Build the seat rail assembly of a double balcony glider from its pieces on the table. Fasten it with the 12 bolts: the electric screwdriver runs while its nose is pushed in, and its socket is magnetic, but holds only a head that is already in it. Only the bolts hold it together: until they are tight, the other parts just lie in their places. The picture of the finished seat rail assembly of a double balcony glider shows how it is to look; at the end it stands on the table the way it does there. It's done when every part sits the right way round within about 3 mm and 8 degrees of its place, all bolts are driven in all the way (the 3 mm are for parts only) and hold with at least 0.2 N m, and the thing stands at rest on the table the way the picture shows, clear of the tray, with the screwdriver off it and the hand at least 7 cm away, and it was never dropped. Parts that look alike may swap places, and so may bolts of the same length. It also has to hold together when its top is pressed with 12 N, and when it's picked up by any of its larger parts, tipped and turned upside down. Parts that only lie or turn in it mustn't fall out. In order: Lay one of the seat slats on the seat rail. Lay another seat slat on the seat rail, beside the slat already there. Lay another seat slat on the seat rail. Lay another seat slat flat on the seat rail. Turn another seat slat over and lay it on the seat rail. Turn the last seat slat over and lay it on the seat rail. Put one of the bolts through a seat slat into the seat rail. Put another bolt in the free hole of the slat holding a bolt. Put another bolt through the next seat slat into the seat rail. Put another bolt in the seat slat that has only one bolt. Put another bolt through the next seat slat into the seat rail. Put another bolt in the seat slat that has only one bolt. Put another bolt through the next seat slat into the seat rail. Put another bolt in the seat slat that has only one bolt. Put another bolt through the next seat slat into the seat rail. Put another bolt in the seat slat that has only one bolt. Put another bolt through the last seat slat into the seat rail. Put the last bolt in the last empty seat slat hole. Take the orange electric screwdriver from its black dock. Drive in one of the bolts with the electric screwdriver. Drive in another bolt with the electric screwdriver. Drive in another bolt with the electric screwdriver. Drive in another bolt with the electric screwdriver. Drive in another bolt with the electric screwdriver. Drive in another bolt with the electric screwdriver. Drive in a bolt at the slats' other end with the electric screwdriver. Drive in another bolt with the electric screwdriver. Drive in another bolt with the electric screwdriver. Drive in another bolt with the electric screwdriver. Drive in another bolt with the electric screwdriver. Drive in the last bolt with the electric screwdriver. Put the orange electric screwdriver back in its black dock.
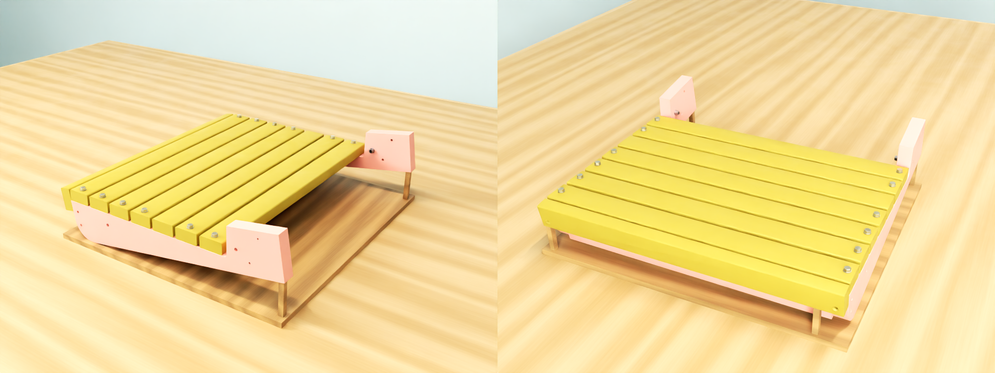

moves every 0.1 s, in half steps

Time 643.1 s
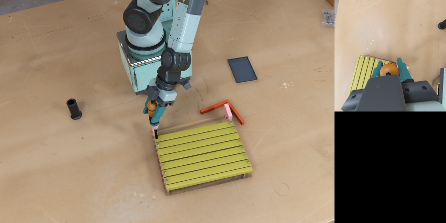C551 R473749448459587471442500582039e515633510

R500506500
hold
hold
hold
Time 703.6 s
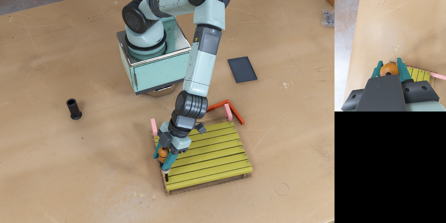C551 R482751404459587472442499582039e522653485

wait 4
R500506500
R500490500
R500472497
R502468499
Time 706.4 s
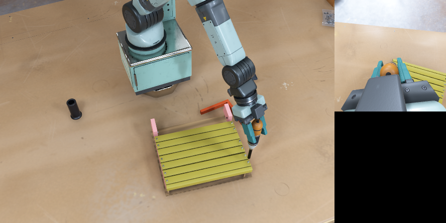C551 R560742420531587460421500439039e504636490

hold
hold
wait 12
R497504500
R495512497
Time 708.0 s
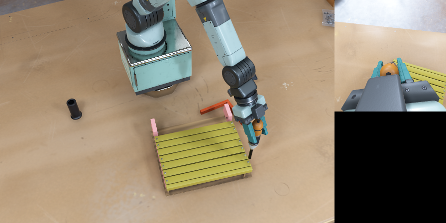C551 R560743420531586460421500438039e504637490

R496516495
R499512498
R500506500
hold
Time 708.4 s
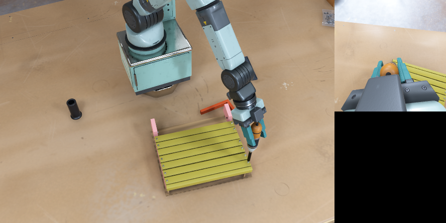C551 R559746419531586460421500438039e505638488

hold
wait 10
R500502500
R500508500
R500512500
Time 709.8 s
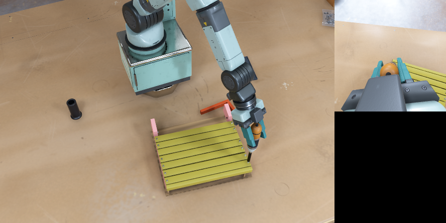C551 R559747419531586460421500438039e505639488

R498514501
R498514501
R498514501
R500510500
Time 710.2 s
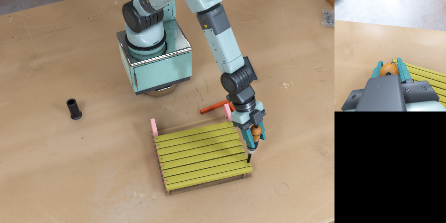C551 R559749419531586460421500438039e506639487

hold
R500508500
R498510501
R498510501
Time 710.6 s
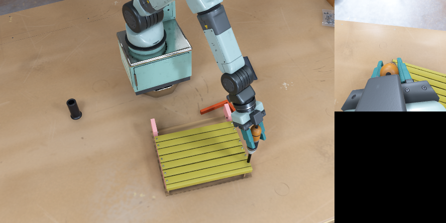C551 R559749419531586460421500438039e506640487

R498510501
R500510500
hold
R498510501
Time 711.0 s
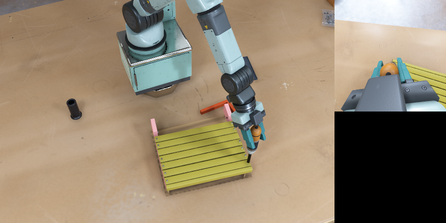C551 R559749419531586460421500438039e506640487

R498512501
hold
hold
hold
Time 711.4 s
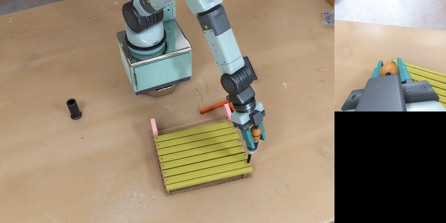C551 R559749419531586460421500438039e506640487

hold
hold
hold
hold
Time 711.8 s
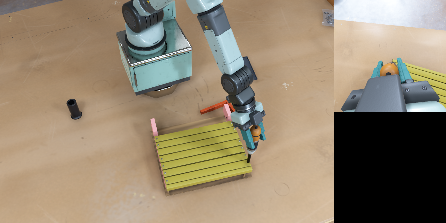C551 R559750419531586460421500438039e506640487

hold
hold
hold
hold
